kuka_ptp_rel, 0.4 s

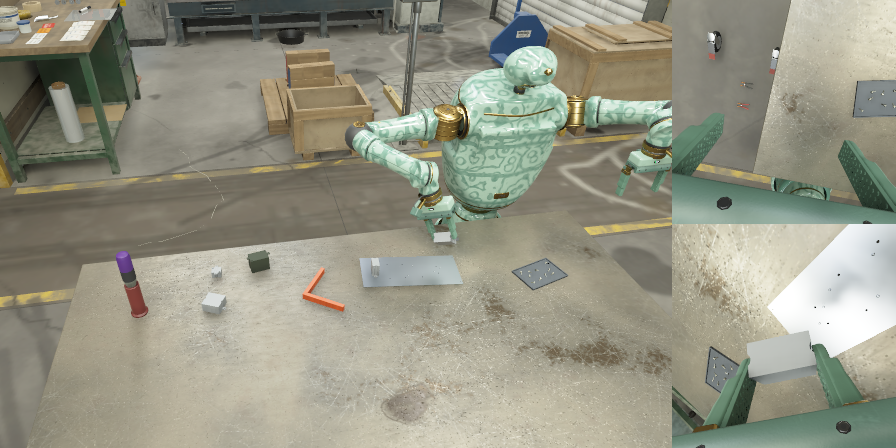R joints 93 88 -81 120 -104 78 46, 457 -356 148, 26 33 -91, -57 -71 -42, 53. L joints 122 44 -90 99 150 -126 101, 512 216 279, 0 0 -100, 0 -100 0, 110. Torso joints 226. Base. Camera 1588 -934 1090, -79 17 -59, 20 98 1

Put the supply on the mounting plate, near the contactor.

R: PTP_REL {A1 -1.95, A2 1.64, A3 -0.26, A4 -3.86, A5 6.20, A6 -1.68, A7 -23.01}
R: GRIP(39.4)
